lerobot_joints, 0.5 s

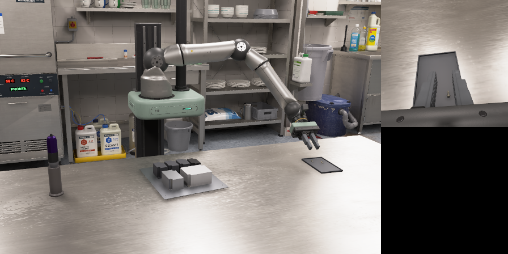R joints -80 77 -25 69 -62 43 -47, 490 546 68, 88 -8 -47, -10 -100 0, 22. Torso joints 585. Base. Camera 1755 -424 595, -91 31 -29, 32 95 2
{"j1.pos": -79.8, "j2.pos": 77.4, "j3.pos": -24.9, "j4.pos": 69.2, "j5.pos": -61.8, "j6.pos": 42.7, "j7.pos": -47.5, "grip.pos": 20, "t1.pos": 584.5, "forward.pos": 0.0, "left.pos": 0.0, "turn_left.pos": 0.0}

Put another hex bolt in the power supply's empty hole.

{"j1.pos": -79.8, "j2.pos": 77.4, "j3.pos": -24.9, "j4.pos": 69.1, "j5.pos": -61.7, "j6.pos": 42.7, "j7.pos": -47.5, "grip.pos": 20, "t1.pos": 584.5, "forward.pos": 0.0, "left.pos": -15.1, "turn_left.pos": 0.0}
